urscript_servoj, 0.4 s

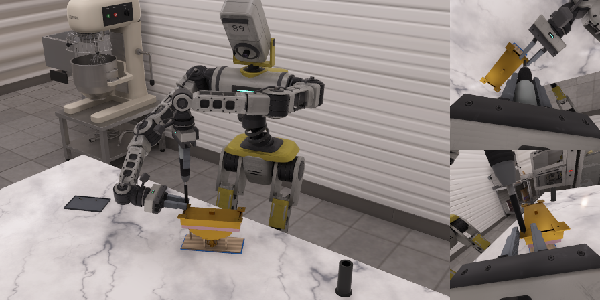R joints 58 23 -74 39 -28 87 -110, 501 -65 129, -26 96 -12, 96 27 0, 25. L joints 100 -3 -89 59 -82 95 17, 495 -58 277, 2 -1 -100, -71 -70 -1, 31. Torso joints 412. Base. Camera 1891 715 1031, -83 -38 -41, -41 91 -2
servoj([1.0190, 0.3932, -1.2858, 0.6749, -0.4808, 1.5217, -1.9255]) # right
rq_move(197) # right
servoj([1.7445, -0.0484, -1.5583, 1.0311, -1.4306, 1.6503, 0.2997]) # left
rq_move(184) # left
set_torso([0.412])
set_base([0.000, 0.000, 0.0000])

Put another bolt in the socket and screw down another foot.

servoj([1.0197, 0.3914, -1.2861, 0.6706, -0.4814, 1.5237, -1.9260]) # right
rq_move(255) # right
servoj([1.7352, -0.0486, -1.5629, 1.0288, -1.4347, 1.6421, 0.2970]) # left
rq_move(207) # left
set_base([0.000, 0.000, -0.0002])
